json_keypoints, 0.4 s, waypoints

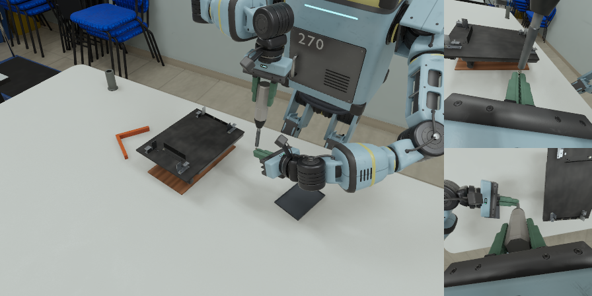R 461 1 346, 0 0 -100, 18 -98 0, 33. L 462 12 154, -23 -90 -37, -97 25 0, 2. Base. Camera 1107 371 826, -59 -46 -67, -63 77 3
{"right": {"points": [461.2, 1.4, 466.3, 456.5, 27.6, 346.3, 466.1, -24.8, 346.4]}, "left": {"points": [490.3, 120.0, 198.8, 452.0, 15.0, 153.9, 472.8, 9.6, 154.0]}, "base": [0.0, 0.0, 0.000]}

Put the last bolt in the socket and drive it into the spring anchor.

{"right": {"points": [461.0, 1.4, 467.7, 459.2, 11.7, 347.7, 463.0, -9.0, 347.7]}, "left": {"points": [491.5, 120.5, 207.6, 453.9, 15.3, 162.6, 473.4, 10.2, 162.7]}, "base": [0.0, -0.1, 0.000]}
